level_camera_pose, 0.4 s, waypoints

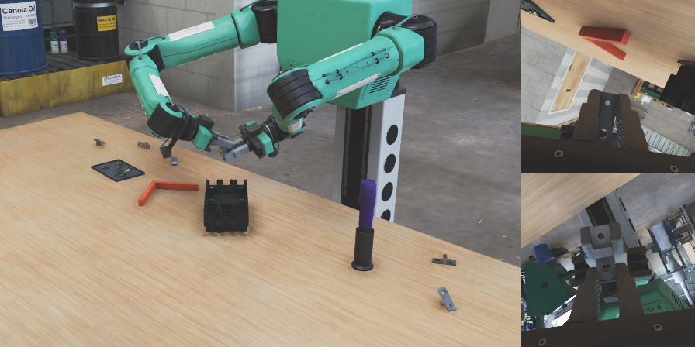R -89 583 1711, 71 45 54, -49 -24 84, 17. L -89 622 1722, -86 33 -38, 47 25 -85, 17. Camera 1479, 0 37 93, 100 -1 0
R478646678571545554451476584017 L478656681414533462547525415017

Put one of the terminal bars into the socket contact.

R478646678571545554451476584000 L478656681414533461548526416030
